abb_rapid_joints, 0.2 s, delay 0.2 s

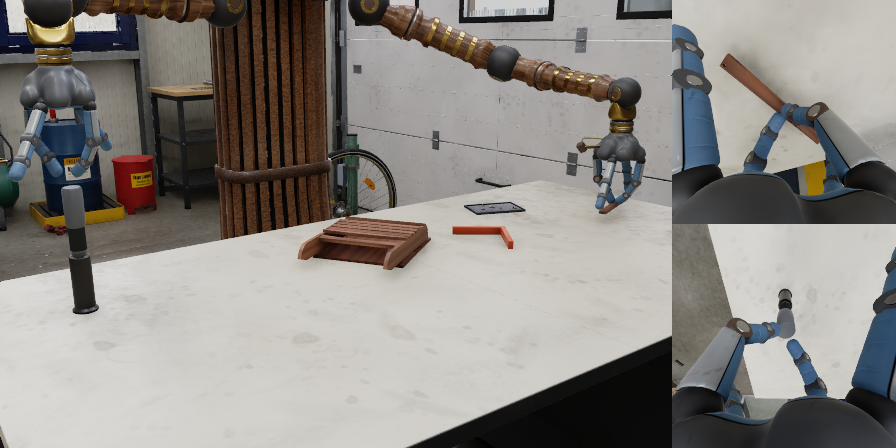R joints 82 93 -96 71 94 -84 -56, 589 -797 1035, 0 0 -100, 70 71 0, 20, tips 0 -20 179, 146 0 157, 0 19 179, -143 0 160. L joints 57 66 -82 59 65 -83 22, 753 583 812, 0 0 -100, -94 -34 0, 0, tips 0 8 178, 134 0 168, 0 -11 178, -126 0 172. Torso joints 362. Base. Camera 1903 -1074 1266, -81 53 -27, 55 84 -2
T_ROB_R: MoveAbsJ [81.5,92.6,-96.4,71.0,94.4,-84.4,-56.4], vmax, fine, tool0;
T_ROB_R: g_MoveTo 19.6;
T_ROB_R: Set_thumb [0.0,-19.8,179.0];
T_ROB_R: Set_index [146.1,-0.1,157.4];
T_ROB_R: Set_middle [-0.1,19.4,179.1];
T_ROB_R: Set_ring [-143.3,-0.1,160.0];
T_ROB_L: MoveAbsJ [56.7,65.7,-82.3,58.9,65.4,-83.5,21.5], vmax, fine, tool0;
T_ROB_L: g_MoveTo 0.0;
T_ROB_L: Set_thumb [0.0,8.3,178.5];
T_ROB_L: Set_index [133.9,0.0,167.7];
T_ROB_L: Set_middle [0.1,-10.8,178.2];
T_ROB_L: Set_ring [-126.5,0.0,171.7];
Set_torso [362.0];
Set_base [0.0,0.0,0.0];

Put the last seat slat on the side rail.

T_ROB_R: MoveAbsJ [81.6,92.6,-96.3,71.1,94.4,-84.4,-56.4], vmax, fine, tool0;
T_ROB_R: g_MoveTo 19.5;
T_ROB_R: Set_thumb [0.0,-19.9,179.0];
T_ROB_R: Set_index [145.8,-0.1,157.8];
T_ROB_R: Set_middle [-0.1,19.3,179.4];
T_ROB_R: Set_ring [-147.6,-0.1,155.8];
T_ROB_L: MoveAbsJ [58.9,64.9,-83.0,65.8,64.3,-85.6,24.5], vmax, fine, tool0;
T_ROB_L: Set_thumb [0.0,5.2,176.9];
T_ROB_L: Set_index [135.2,0.0,167.0];
T_ROB_L: Set_middle [0.1,-5.8,175.5];
T_ROB_L: Set_ring [-127.2,0.0,171.5];
